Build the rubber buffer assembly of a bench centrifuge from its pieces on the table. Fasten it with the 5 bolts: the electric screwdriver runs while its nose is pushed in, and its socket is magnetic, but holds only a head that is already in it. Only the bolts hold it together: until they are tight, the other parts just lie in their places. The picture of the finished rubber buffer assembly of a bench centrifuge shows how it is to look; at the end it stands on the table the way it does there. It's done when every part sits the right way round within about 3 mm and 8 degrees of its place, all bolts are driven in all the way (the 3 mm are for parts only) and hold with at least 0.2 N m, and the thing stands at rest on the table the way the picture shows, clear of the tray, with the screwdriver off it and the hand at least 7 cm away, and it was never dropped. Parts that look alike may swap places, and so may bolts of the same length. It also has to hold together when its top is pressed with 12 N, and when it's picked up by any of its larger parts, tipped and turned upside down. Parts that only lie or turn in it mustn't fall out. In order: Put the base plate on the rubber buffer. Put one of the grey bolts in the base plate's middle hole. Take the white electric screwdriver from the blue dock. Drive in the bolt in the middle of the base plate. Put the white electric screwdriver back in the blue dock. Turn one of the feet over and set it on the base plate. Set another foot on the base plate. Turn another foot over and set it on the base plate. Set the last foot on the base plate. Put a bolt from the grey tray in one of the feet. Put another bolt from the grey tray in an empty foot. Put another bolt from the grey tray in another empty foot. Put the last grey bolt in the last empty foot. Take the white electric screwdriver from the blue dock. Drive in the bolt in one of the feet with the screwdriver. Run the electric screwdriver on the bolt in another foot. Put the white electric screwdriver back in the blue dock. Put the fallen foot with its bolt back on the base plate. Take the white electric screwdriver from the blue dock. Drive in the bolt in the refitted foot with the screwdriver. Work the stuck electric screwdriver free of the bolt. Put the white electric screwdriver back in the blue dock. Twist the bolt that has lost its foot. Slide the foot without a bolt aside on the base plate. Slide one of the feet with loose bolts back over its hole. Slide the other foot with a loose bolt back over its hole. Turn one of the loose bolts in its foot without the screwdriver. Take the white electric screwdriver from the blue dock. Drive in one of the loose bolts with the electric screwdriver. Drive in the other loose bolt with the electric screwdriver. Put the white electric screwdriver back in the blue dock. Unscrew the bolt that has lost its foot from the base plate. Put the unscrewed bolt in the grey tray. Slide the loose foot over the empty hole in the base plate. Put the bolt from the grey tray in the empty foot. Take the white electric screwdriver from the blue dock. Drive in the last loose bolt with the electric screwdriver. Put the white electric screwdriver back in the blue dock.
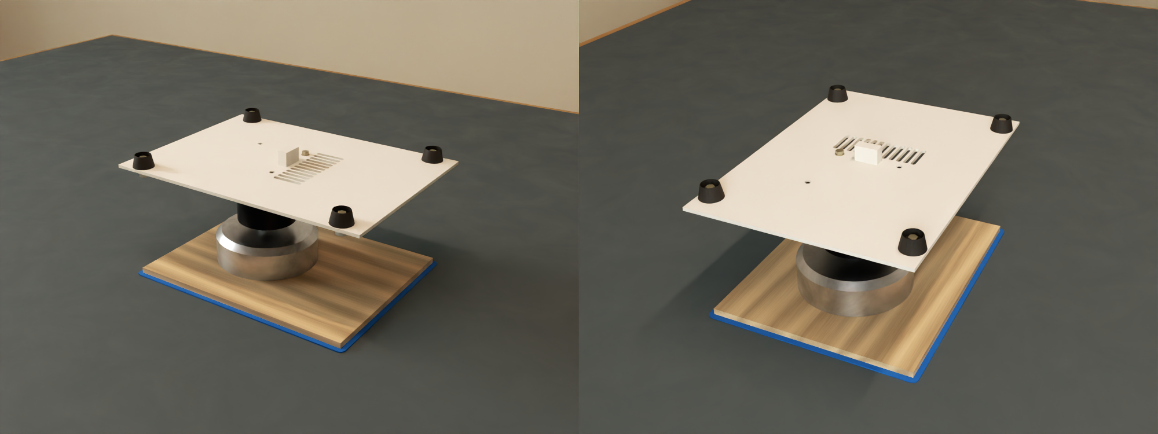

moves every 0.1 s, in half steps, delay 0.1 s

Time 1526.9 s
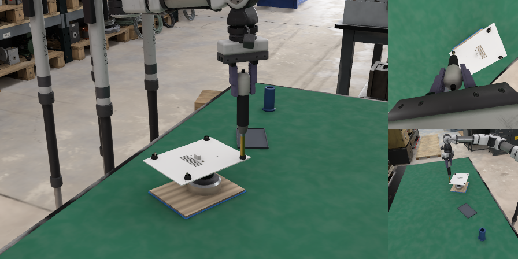C524 R526603531503600495405502469034e451556585

hold
hold
hold
R486546499
R486546502499500494500
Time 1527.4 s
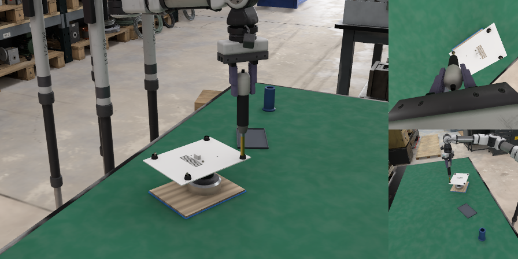C524 R526603531504600494405502469034e450556585

R488546503498500493500
R488546503
R486546505498502493500
R487546508
R487546508499500494500
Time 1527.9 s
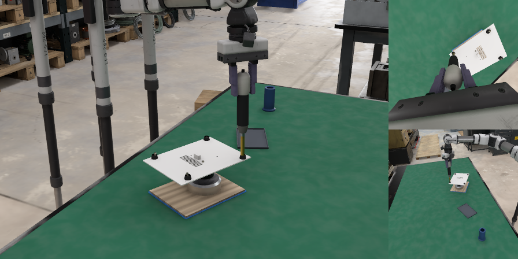C524 R526603531504600491405501469034e449556585

hold
hold
hold
hold
hold
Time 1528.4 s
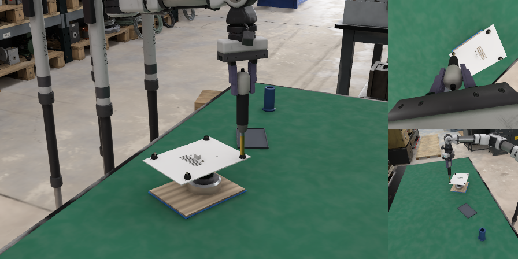C524 R526603532504599490405501469034e448555586

hold
hold
hold
R488548503
R487550500505500494500
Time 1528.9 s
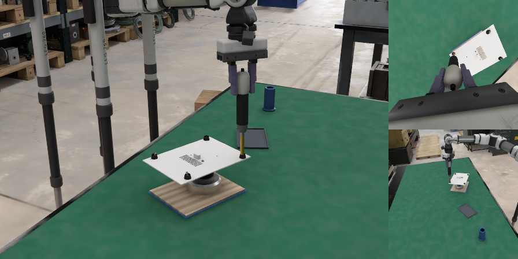C524 R526603532504599490405501469034e448555586

R485550496508500493500
R483548492510500493500
R482546491510500493500
R480546493510500493500
R479544492512502494500
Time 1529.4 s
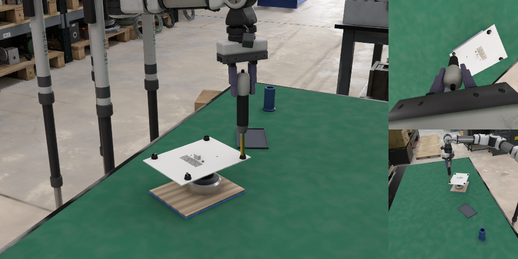C524 R526603530505600493405503468034e449556585

R478544493
hold
hold
R478544496509502494500
hold
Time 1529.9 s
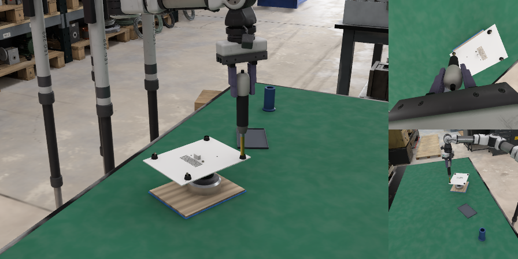C524 R526603530506600494405504468034e449556585

hold
hold
hold
hold
hold
